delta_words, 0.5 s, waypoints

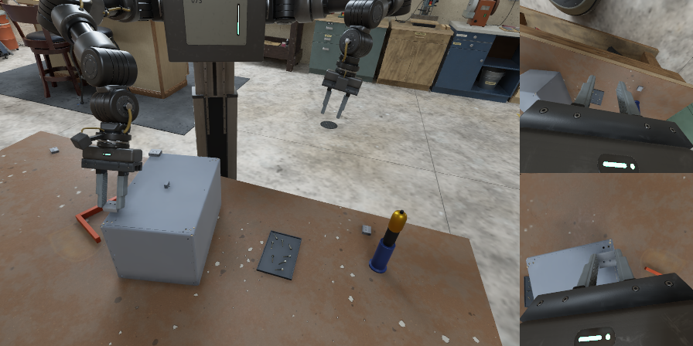R -303 455 498, -4 86 -50, -100 0 8, 30. L 249 391 892, -19 97 -14, 94 13 -31, 39. Base. Camera 678, 3 58 81, 100 -5 0

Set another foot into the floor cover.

R left 1 down 4 near 13 close 6 L near 1 B500500500
